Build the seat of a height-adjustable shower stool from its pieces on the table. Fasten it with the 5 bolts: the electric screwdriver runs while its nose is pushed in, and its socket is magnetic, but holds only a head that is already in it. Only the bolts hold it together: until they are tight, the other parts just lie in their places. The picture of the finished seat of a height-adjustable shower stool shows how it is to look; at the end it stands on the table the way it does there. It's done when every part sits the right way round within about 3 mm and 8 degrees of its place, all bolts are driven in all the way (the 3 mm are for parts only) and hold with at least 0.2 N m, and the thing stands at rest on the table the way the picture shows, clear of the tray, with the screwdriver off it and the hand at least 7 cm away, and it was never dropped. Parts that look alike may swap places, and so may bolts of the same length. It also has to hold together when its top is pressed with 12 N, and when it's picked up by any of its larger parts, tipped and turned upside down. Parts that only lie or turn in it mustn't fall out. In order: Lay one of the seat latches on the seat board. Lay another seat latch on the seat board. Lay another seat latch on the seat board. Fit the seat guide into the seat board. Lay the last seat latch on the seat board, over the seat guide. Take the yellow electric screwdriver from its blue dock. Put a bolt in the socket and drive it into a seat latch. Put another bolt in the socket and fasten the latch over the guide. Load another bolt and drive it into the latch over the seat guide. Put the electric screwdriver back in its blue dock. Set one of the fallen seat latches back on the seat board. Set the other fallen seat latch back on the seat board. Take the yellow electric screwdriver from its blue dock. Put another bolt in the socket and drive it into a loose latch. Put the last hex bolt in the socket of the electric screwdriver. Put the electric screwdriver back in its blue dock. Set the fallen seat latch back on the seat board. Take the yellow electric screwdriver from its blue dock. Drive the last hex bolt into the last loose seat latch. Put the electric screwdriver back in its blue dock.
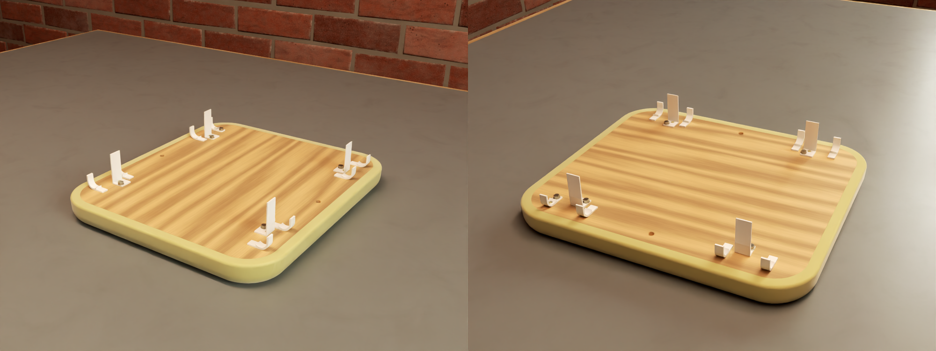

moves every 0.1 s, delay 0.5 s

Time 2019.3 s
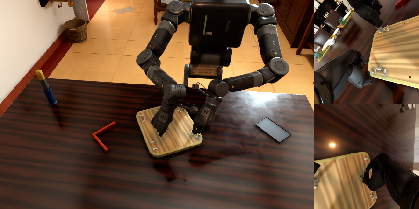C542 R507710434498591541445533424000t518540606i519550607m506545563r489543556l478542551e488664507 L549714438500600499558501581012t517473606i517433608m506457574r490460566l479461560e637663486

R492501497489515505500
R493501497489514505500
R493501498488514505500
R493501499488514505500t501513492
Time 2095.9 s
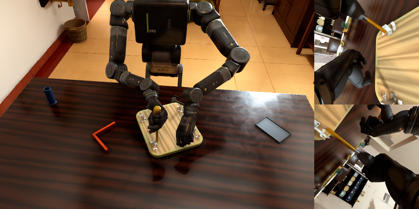C542 R491686414457504410590512457000t516554619i524551624m505541618r490537573l478537571e443690526 L533718423527594479559501581012t517473606i517433608m506457574r490460566l479461560e595657499

hold
hold
hold
hold
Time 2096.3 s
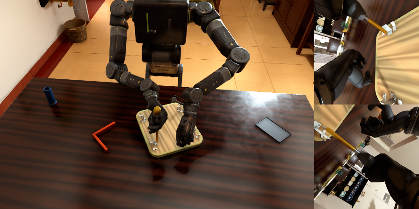C542 R491687414457504410590511457000t516554619i524551624m505541618r490537573l478537571e443690526 L533718423527594479559501581012t517473606i517433608m506457574r490460566l479461560e595657499

hold
hold
hold
hold
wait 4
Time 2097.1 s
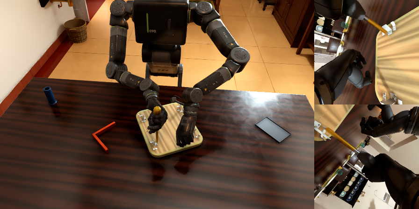C542 R491686414457504410590511457000t516554619i524551624m505541618r490537573l478537571e443690526 L533718423527594479559501581012t517473606i517433608m506457574r490460566l479461560e595657499

hold
hold
hold
hold
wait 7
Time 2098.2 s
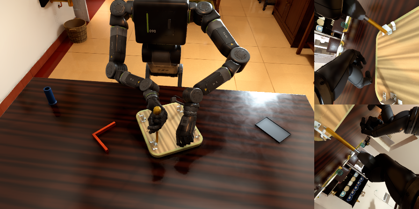C542 R491686414457504410590511457000t516554619i524551624m505541618r490537573l478537571e443690526 L533718423527594479559501581012t517473606i517433608m506457574r490460566l479461560e595657499

hold
hold
hold
hold
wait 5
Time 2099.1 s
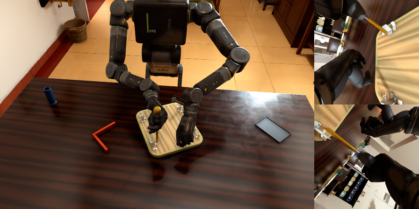C542 R491686414457504410590511457000t516554619i524551624m505541618r490537573l478537571e443690526 L533718423527594479559501581012t517473606i517433608m506457574r490460566l479461560e595657499

hold
hold
hold
hold
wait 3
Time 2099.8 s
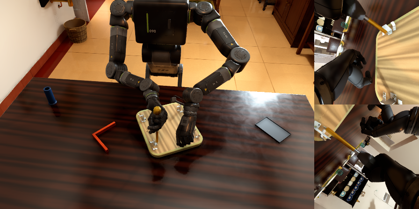C542 R491686414457504410590511457000t516554619i524551624m505541618r490537573l478537571e443690526 L533718423527594479559501581012t517473606i517433608m506457574r490460566l479461560e595657499

hold
hold
hold
hold
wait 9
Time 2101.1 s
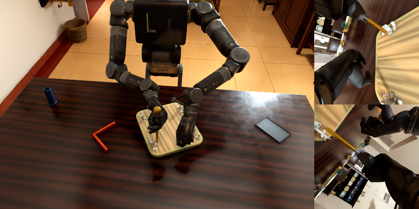C542 R491686414457504410590511457000t516554619i524551624m505541618r490537573l478537570e443690526 L533718423527594479559501581012t517473606i517433608m506457574r490460566l479461560e595657499

hold
hold
hold
hold
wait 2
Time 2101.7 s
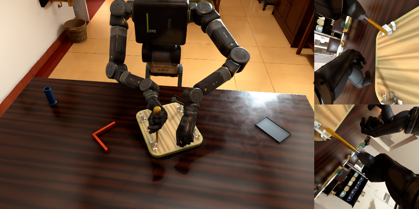C542 R491686414457504410590511457000t516554619i524551624m505541618r490537573l478537570e443690526 L533718423527594479559501581012t517473606i517433608m506457574r490460566l479461560e595657499

hold
hold
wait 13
Rr500502493
hold
